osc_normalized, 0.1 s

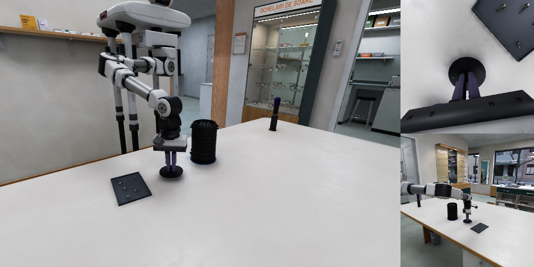R 725 -265 30, 0 0 -100, -68 -73 0, 7. Base. Camera 1242 -581 377, -71 62 -34, 65 76 3

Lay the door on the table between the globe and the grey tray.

[0.000, 0.000, 0.000, 0.000, 0.000, 0.000, 0.90, 0.000, 0.000, 0.000]
